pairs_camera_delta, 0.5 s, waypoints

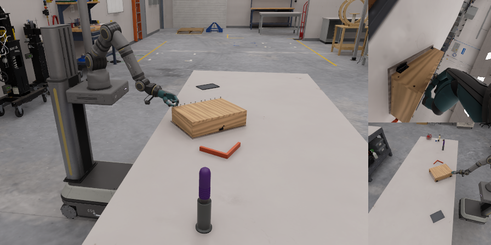R -48 -84 1491, 43 70 -57, 88 -20 43, 0, tips 14 34 90, 16 44 92, 5 36 60. Base. Camera 607, -1 -92 -40

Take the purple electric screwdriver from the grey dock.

position x=+0 y=+0 z=+0 thumb thumb_x=+0 thumb_y=-2 thumb_z=+0 index index_x=-1 index_y=+4 index_z=+0 middle middle_x=+0 middle_y=+0 middle_z=+1
